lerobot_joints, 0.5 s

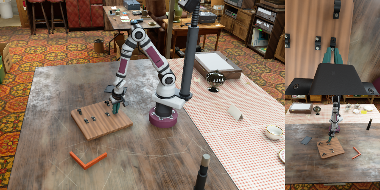R joints 48 28 139 -69 21 126, 137 -252 41, -15 -24 -96, -89 46 2, 8. Camera 1142 506 932, -74 -42 -52, -51 86 3
{"j1.pos": 48.1, "j2.pos": 28.2, "j3.pos": 139.0, "j4.pos": -68.7, "j5.pos": 20.7, "j6.pos": 125.8, "grip.pos": 10}

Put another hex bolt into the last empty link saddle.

{"j1.pos": 48.0, "j2.pos": 29.2, "j3.pos": 138.9, "j4.pos": -71.2, "j5.pos": 20.3, "j6.pos": 128.8, "grip.pos": 0}
